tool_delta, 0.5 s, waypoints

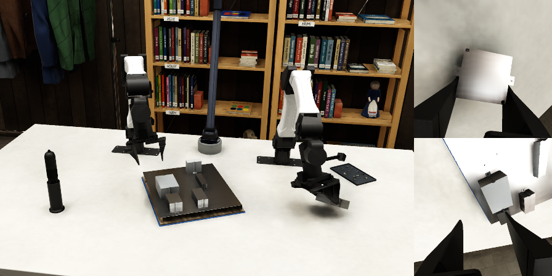R -175 647 1309, 18 96 -22, 98 -16 12, 75. L 405 737 1229, 23 94 -24, 37 -31 -88, 74. Camera 791, 1 40 92, 100 -2 0

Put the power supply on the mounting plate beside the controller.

R510499451464486519500 L410498465484457493494
